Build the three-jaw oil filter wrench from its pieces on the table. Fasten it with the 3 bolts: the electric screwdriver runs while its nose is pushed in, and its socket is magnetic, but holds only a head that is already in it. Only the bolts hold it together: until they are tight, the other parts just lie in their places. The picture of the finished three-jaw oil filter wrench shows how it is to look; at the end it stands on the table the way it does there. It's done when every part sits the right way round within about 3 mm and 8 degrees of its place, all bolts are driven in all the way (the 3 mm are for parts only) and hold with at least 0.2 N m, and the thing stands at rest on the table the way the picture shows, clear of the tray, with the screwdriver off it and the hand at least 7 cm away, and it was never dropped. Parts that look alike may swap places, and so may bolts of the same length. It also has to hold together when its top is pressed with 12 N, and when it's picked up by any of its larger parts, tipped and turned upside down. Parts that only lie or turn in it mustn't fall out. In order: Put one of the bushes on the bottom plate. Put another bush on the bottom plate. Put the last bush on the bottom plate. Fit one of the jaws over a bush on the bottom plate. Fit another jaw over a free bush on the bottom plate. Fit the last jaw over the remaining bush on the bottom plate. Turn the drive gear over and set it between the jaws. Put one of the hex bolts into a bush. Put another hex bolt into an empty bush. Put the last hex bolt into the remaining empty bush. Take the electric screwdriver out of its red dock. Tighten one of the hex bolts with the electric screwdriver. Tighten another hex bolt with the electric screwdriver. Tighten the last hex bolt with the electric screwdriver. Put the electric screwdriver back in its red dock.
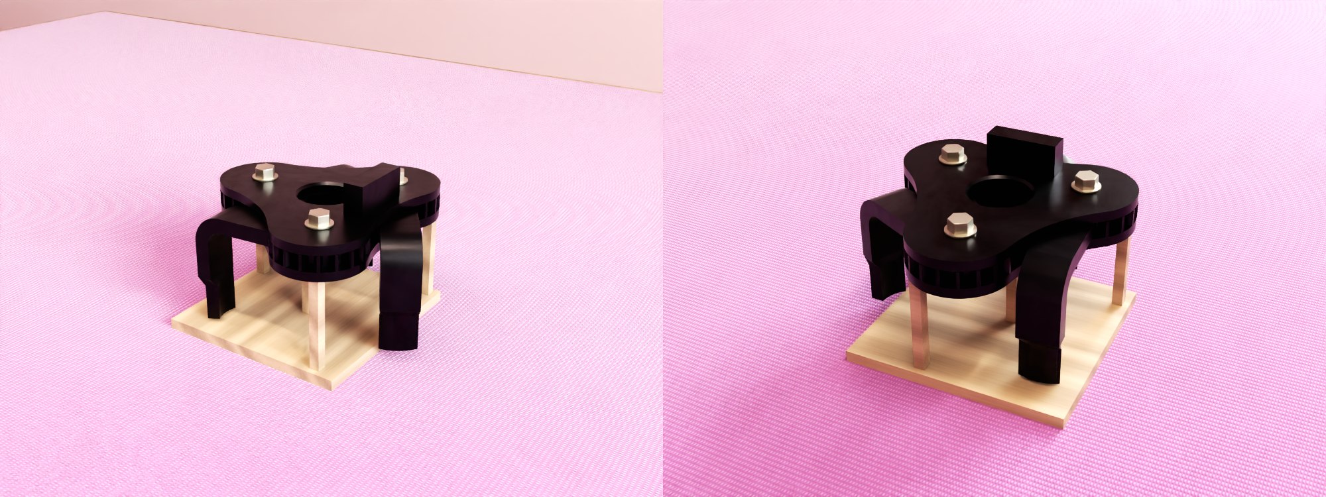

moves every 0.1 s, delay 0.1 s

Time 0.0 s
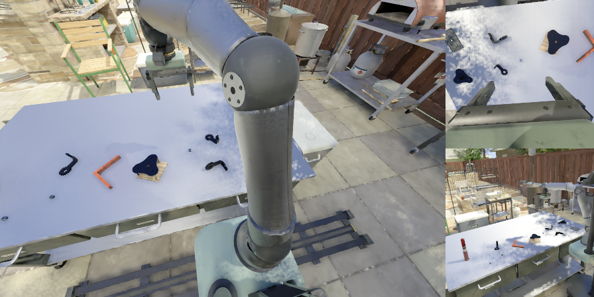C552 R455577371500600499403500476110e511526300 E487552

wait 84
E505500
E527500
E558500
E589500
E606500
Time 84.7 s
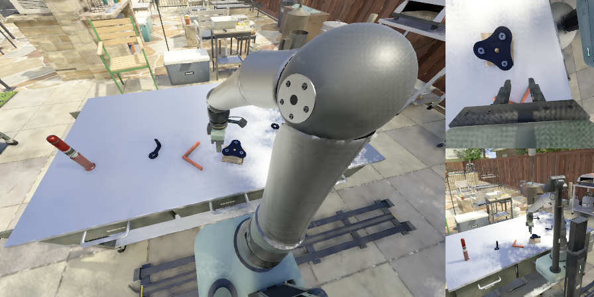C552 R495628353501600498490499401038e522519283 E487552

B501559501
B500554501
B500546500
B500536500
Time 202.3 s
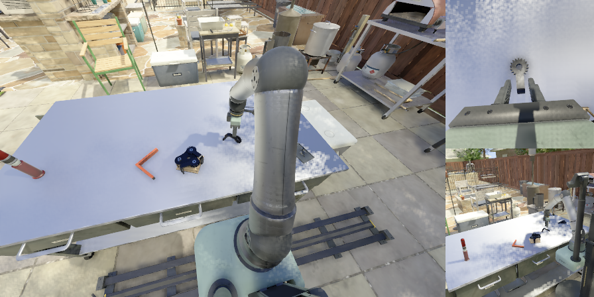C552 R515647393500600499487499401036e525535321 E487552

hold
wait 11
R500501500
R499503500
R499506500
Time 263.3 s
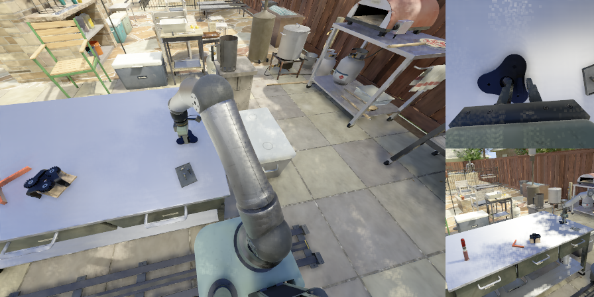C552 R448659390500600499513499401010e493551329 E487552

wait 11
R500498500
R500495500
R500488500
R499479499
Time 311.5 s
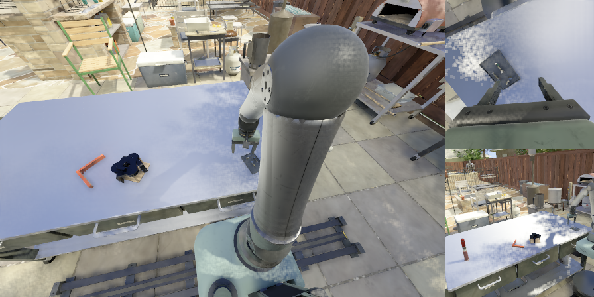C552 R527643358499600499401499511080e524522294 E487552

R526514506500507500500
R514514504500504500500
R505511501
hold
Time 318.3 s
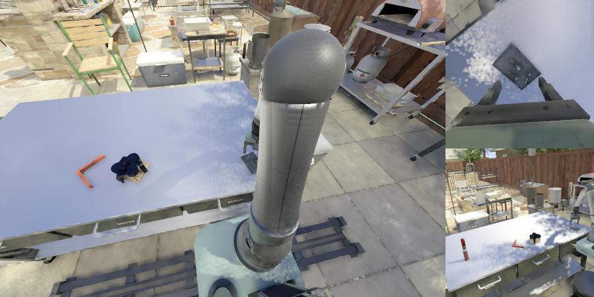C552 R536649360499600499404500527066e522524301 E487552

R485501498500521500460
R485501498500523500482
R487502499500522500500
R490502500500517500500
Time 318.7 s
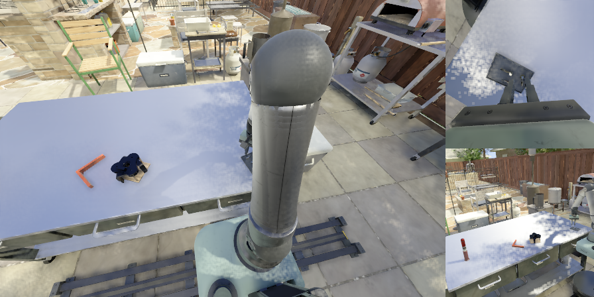C552 R530650360499600499418500557022e519524300 E487552

R494501500500510500500
R497500500500505500500
hold
hold
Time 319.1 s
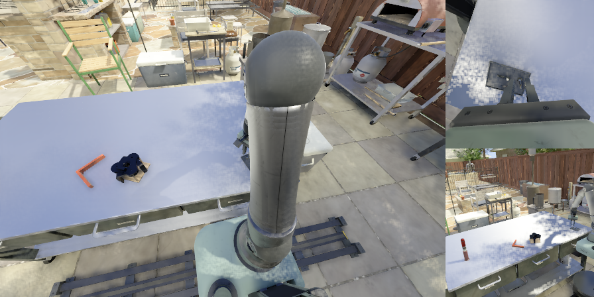C552 R528650360499600499424500565022e518524300 E487552

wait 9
R500502500
R500504500500499500500
R500508500
R501512499500499500500
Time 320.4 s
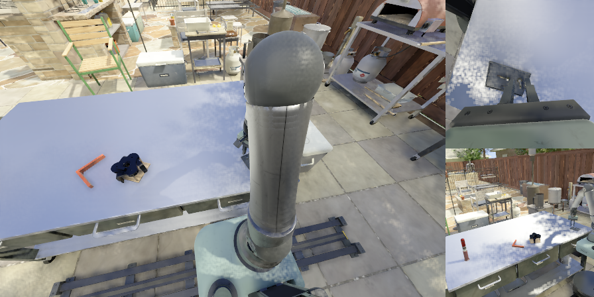C552 R528651360499600499424500565022e517525301 E487552

R501515499500499500500
R500515500500499500500
R499513500500499500500
R500510500
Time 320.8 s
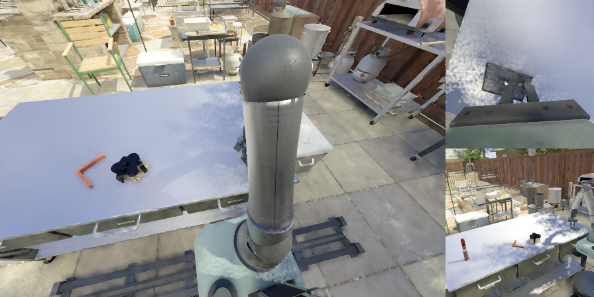C552 R528658359499600499423500564022e516527306 E487552

R500507500
R500505500
R501502500
hold
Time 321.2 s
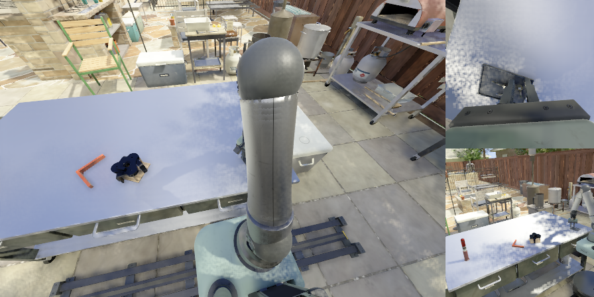C552 R528661359499600499423500563022e516528308 E487552

hold
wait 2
R500500500500500500478
hold
hold
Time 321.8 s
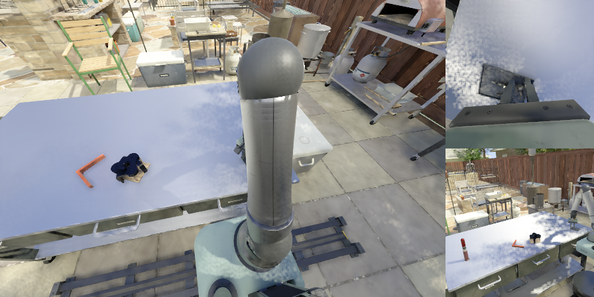C552 R528661360499600499423500563010e516528308 E487552

hold
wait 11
R500496500
R499492500
R498484499
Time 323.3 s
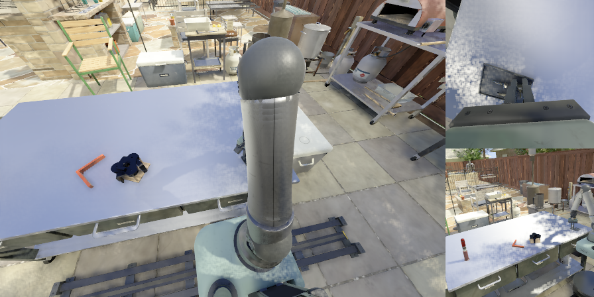C552 R528659360499600499423500563010e516527307 E487552

R496478499499500501500
R487477499497500503500
R476480500494500505500
R462485498492500507500
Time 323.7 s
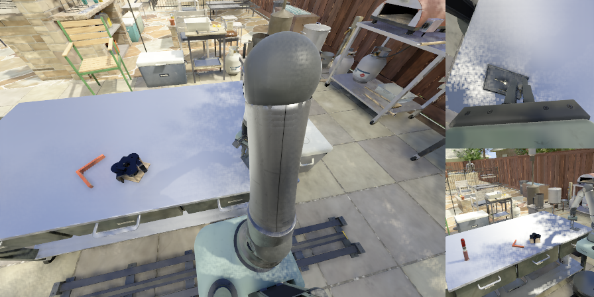C552 R522649359495600494423500563010e517525300 E487552

R452490497490501509500
R447494497488501510500
R446495497488501511500
R445494496488501512500
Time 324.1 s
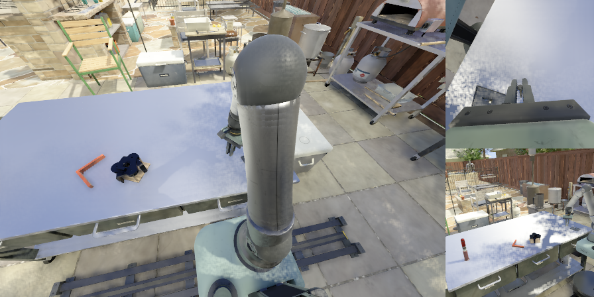C552 R500646357482596478423500564010e513527304 E487552

R443492494488501512500
R443492495488501511500
R444492496488501511500
R445493498488501511500
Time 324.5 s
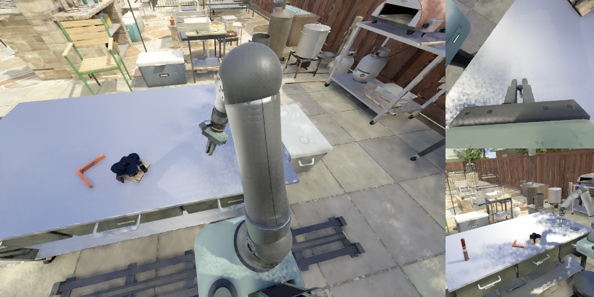C552 R475642355466586462424500565010e508531311 E487552

R446492498488501511500e483515519
R446491497487501511500
R446491496487501512500
R447490496488501511500
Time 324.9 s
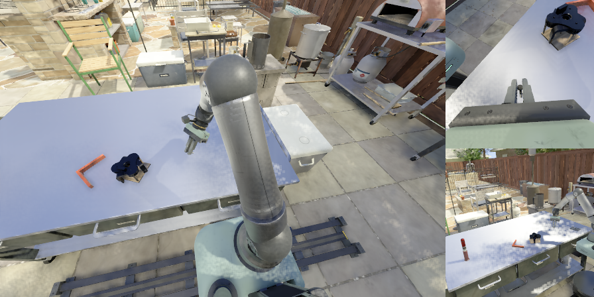C552 R451638353453570447425500566010e501538319 E487552

R447490495488501511500
R448490495488501511500
R449490497488501511500
R448490498488501511500
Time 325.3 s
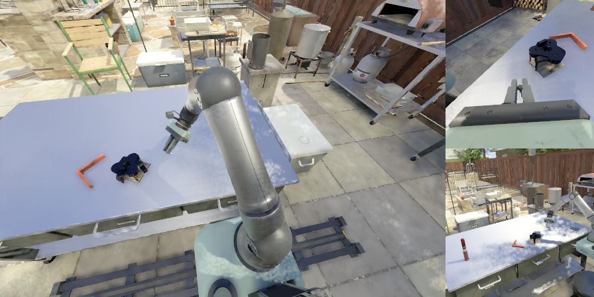C552 R428633351443551436425501566010e495546326 E487552

R447490498487501511500
R447490499487501511500
R448490499488501510500e480530514
R452493500489501509500
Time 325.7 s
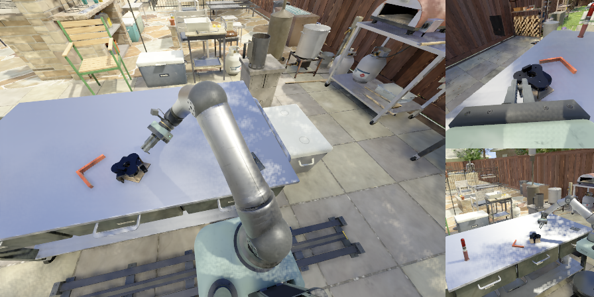C552 R405628350437529428425502566010e487559333 E487552

R458497500490502509500
R470504501493502506500
R481510500496501504500
R491511500
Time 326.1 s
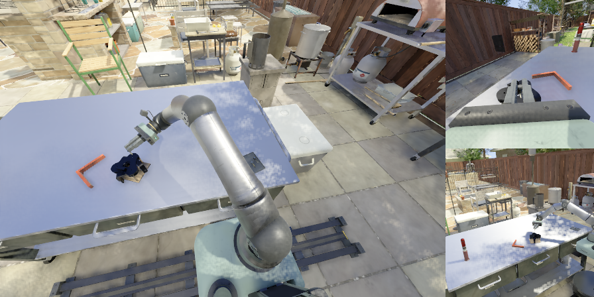C552 R391629350434515426426502567010e481570338 E487552

R496508501
R499504500
hold
hold
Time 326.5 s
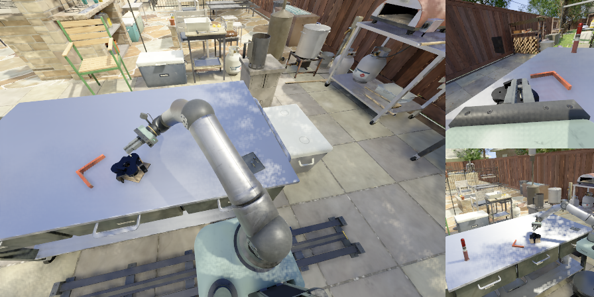C552 R390631350434514426426502567010e480572338 E487552

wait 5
R500501501
R500503502
R501504502
R501504501
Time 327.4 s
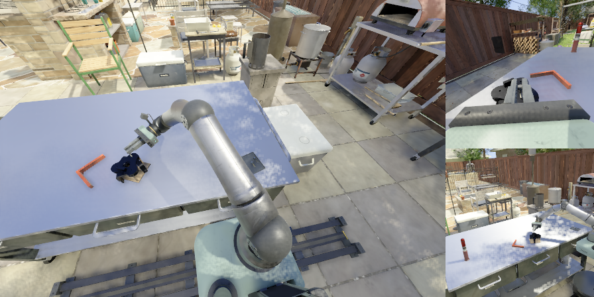C552 R390632351434514426426502567010e480573339 E487552

R500503500
R500503500
R500504500
R500504500
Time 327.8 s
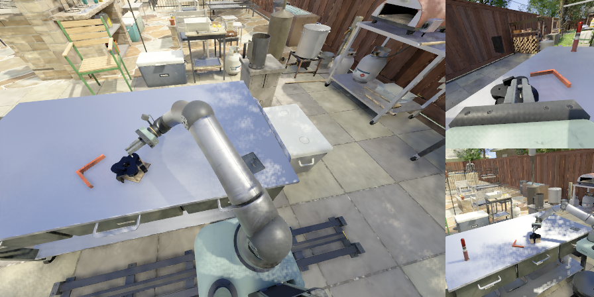C552 R390633351434514426426502567010e480574339 E487552

R500505500
R500500500500500500500
hold
hold
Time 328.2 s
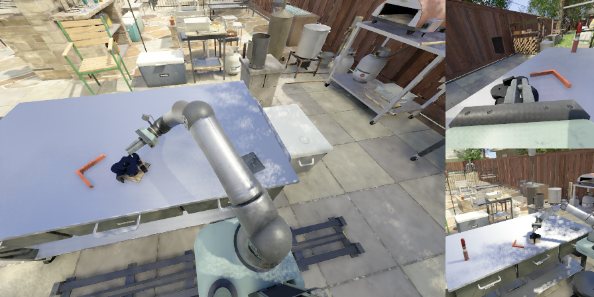C552 R390633351434514426426502567010e480574339 E487552

hold
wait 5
R499498500
R499497501
R500498500
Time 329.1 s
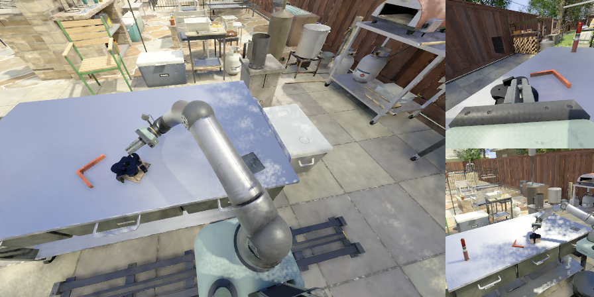C552 R390633351434514426426502567010e480574339 E487552

R501499499
R500500499500500499500
hold
hold
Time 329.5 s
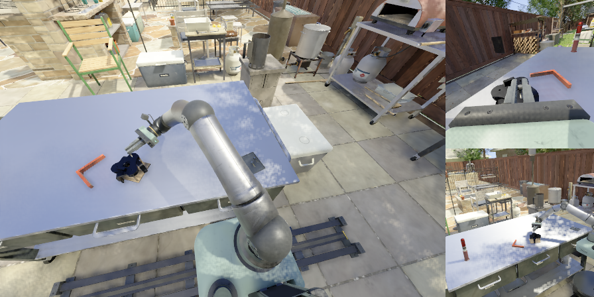C552 R390633351434514426426503567010e480573339 E487552

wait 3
R500501499
R500504499
R500506499
R500506500
R500505500
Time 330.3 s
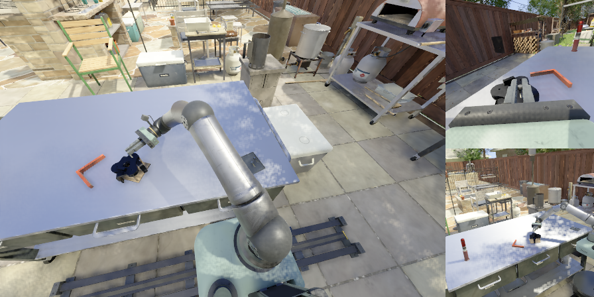C552 R390634350434514426426502567010e480574339 E487552

R500505500
R500505500
R500504500
R500503500
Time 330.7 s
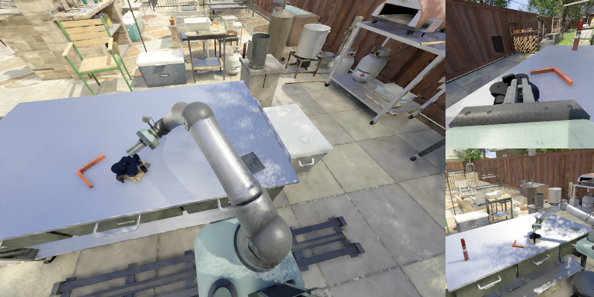C552 R390637350434514426426503567010e480576340 E487552

R500503500
R500504500
R500504500
R500504500
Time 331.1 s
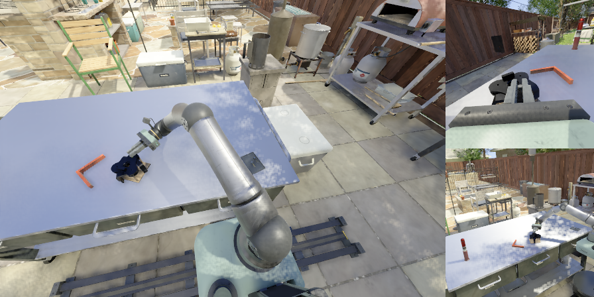C552 R390638350434514426426503567010e479577340 E487552

R500504500
R500504500
R500505500
R500500500
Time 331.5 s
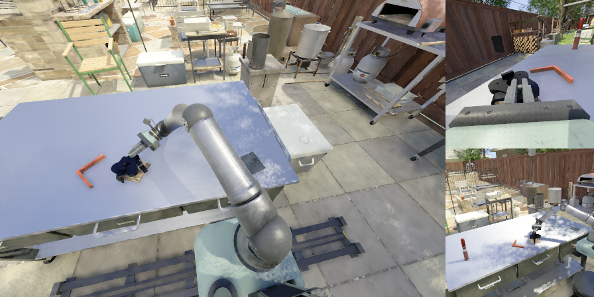C552 R390639351434514426426502567010e479577340 E487552

hold
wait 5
R501501500
hold
R501501501500500500500
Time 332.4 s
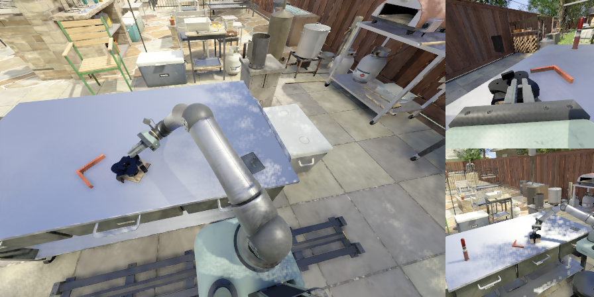C552 R390639351434514426426502567010e479577340 E487552

R500502502
R499502502
R498501502
R498502501
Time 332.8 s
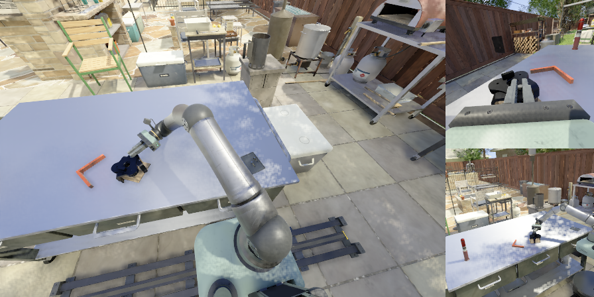C552 R390639351434514426426503567010e479578341 E487552

R498501500
R499501499
R500501499
R501501499
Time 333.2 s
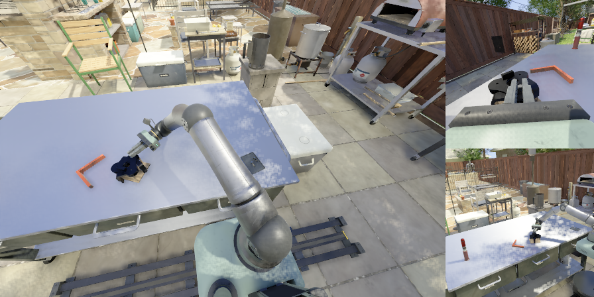C552 R390639351434514426426502567010e479577340 E487552

R502501500
R501501501
R500501501
R499501501
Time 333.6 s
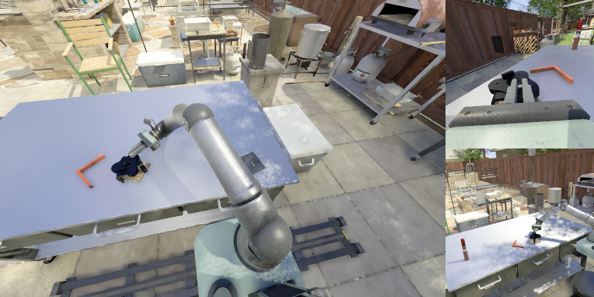C552 R390639351434514426426502567010e479577340 E487552

hold
hold
hold
Re517504513
R500501501500500500514
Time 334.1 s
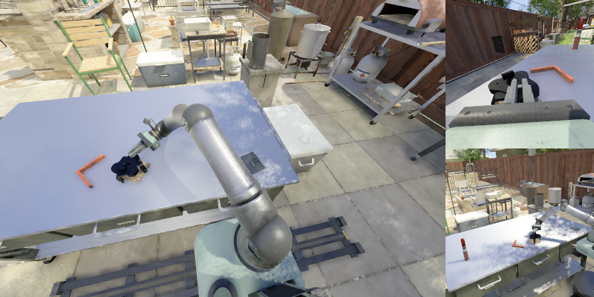C552 R390639351434514426426503567010e482578343 E487552

R500501501500500501505
hold
hold
R500498500
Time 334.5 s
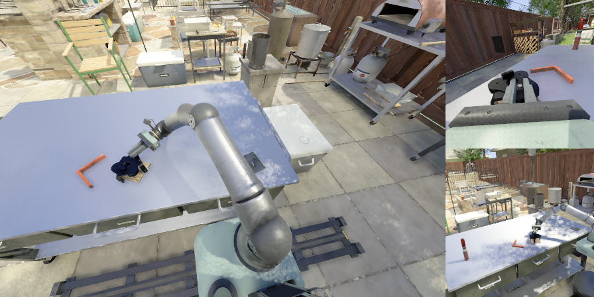C552 R390639351434514426426502567015e484579344 E487552

R500495499
R500491499
R500488500
R499486500
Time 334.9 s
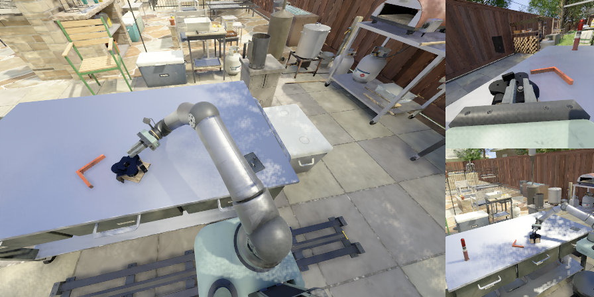C552 R390636350434514426426502567015e484576343 E487552

R499488500
R500491500
R501495501
hold
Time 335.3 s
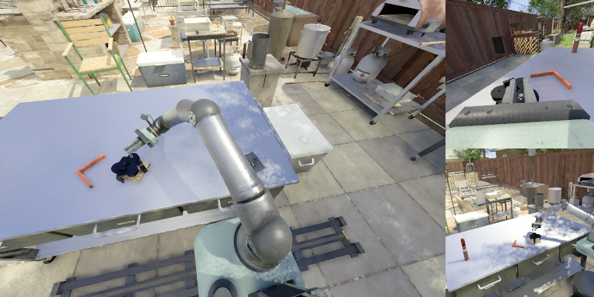C552 R390632351434514426426502567015e485574342 E487552

R500500500
hold
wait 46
R502499500500501499500
R505497501500501497507
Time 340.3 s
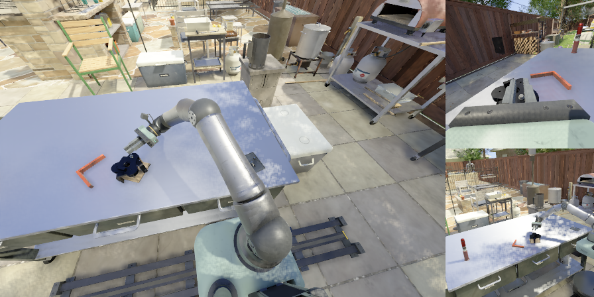C552 R390632351434514426426502567015e485573342 E487552

R513496501500501494500
R522496501500501490500
R533498502499503485500
R542502502499504481500
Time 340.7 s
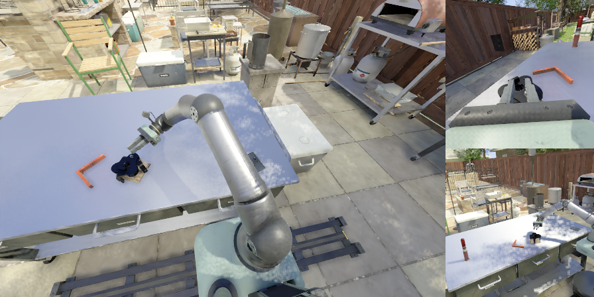C552 R398630351434522428428511569022e490564339 E487552

R548505503500505479500
R550507503500506478500
R552507503500507478500
R553507503500507478500
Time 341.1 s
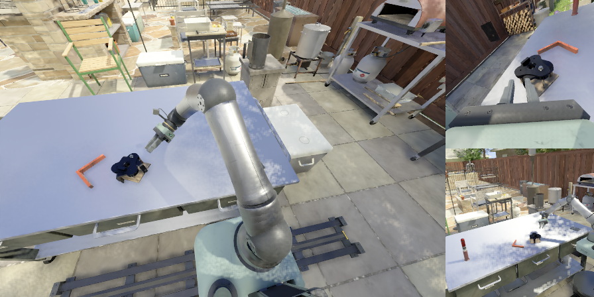C552 R419633353438542433442533574022e498551332 E487552

R552507504500508479500
R552506505501509479500
R552505504501510479500
R552505503501511480500
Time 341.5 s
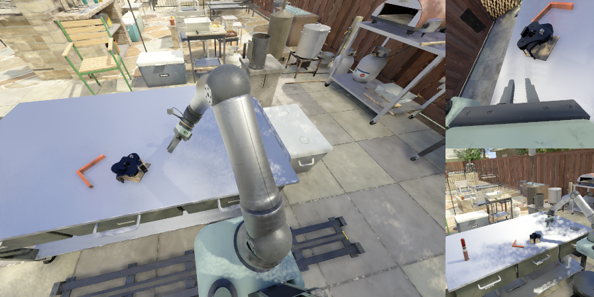C552 R442636355446561442466547581022e503541324 E487552

R552505503502511481500
R552505504503511481500
R552506505503513481500
R554507505503514482500
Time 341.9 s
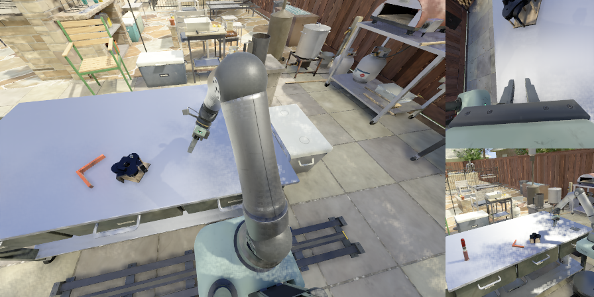C552 R465638356456577453495550586022e509533315 E487552

R554506505504514483500
R553505507505514483500
R552505507505515483500
R552507507505515484500
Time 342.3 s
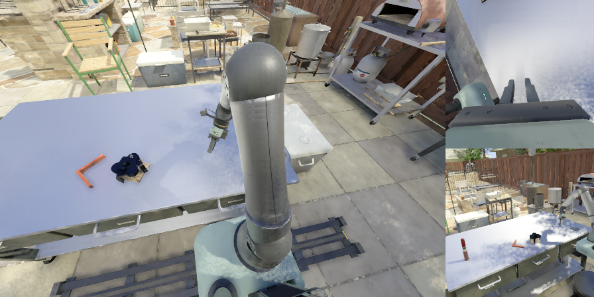C552 R489641359468589467527542587022e513529308 E487552

R553507506506516485500
R554505504507516486500
R553503503508516486500
R552503505508517487500
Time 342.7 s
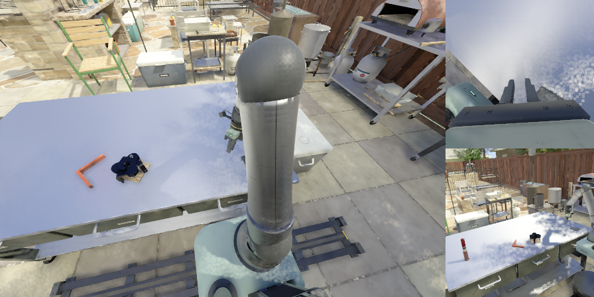C552 R513643361482597482555525580022e517526303 E487552

R549504505508516488500
R544506505508515490500
R534509504507511492500
R523513503505507494500e495503506
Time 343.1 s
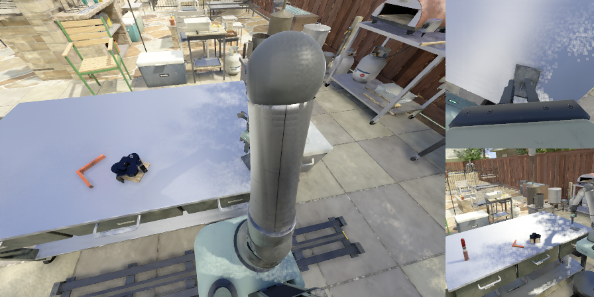C552 R533645363495600496575506566022e519525301 E487552

R512514502502504497500
R504511501501502499500
R501506501
R499503500
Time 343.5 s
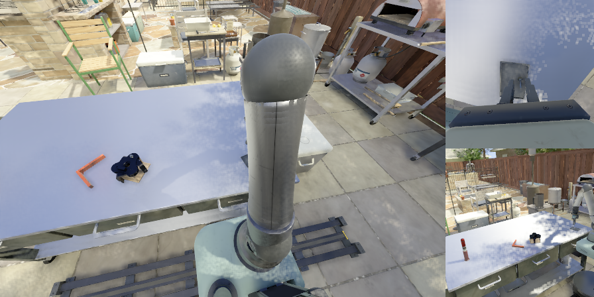C552 R538650364499600500579501561022e517526305 E487552

hold
hold
hold
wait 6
R500502500
